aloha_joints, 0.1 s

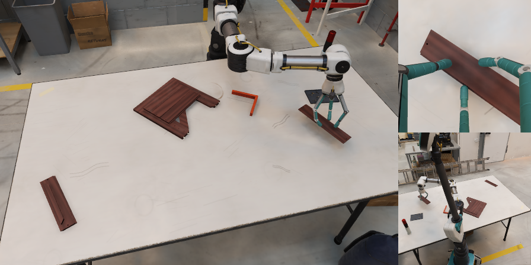R joints 105 68 -88 80 -104 86 42, 660 -502 847, 22 -20 -95, -83 48 -29, 55, tips 0 -32 200, 30 17 200, -30 17 200. Torso joints 208. Base. Camera 456 -1519 1783, -23 61 -76, 93 36 1
[1.837, 1.180, -1.541, 1.393, -1.810, 1.492, 0.737, 0.31, 0.000, -0.032, 0.200, 0.030, 0.017, 0.200, -0.030, 0.017, 0.200, 0.208, 0.000, 0.000, 0.000]

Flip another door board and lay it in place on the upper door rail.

[1.838, 1.182, -1.540, 1.394, -1.810, 1.493, 0.738, 0.23, 0.000, -0.033, 0.200, 0.000, 0.012, 0.191, 0.001, 0.012, 0.192, 0.208, -0.001, 0.000, -0.002]
